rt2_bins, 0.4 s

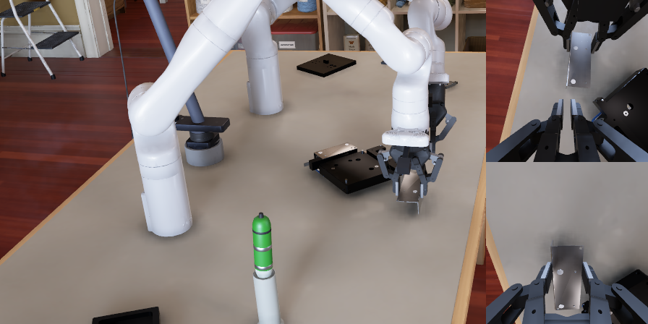R 561 -172 57, -3 6 -100, -100 -2 3, 45. L 576 -40 83, 4 -50 -86, -99 -11 2, 11. Camera 810 -1582 851, -36 82 -44, 93 35 -12

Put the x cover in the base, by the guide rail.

0 121 148 158 126 126 154 151 111 163 152 145 139 151 222
